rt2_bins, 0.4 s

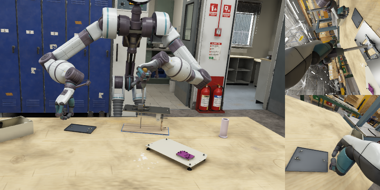R 599 -438 46, 8 9 -99, 78 -63 0, 0, tips 24 46 133, 27 71 135, 8 54 93. L 676 -17 282, 92 1 -40, -6 99 -11, 0, tips 84 -118 98, 31 -43 87, 7 -46 76. Base. Camera 1966 -312 532, -95 20 -24, 19 98 6

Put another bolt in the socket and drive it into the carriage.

0 128 128 128 128 128 128 255 128 128 128 128 128 128 128 128 128 128 129 134 128 128 128 255 128 128 128 128 128 128 128 128 128 128 128 128
